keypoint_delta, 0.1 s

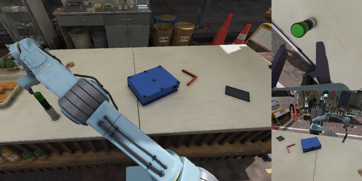R -441 420 451, -32 93 16, 43 -1 90, 52. Base. Camera 679, 0 72 70, 100 0 0

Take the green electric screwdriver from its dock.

R483513494504502501507502500
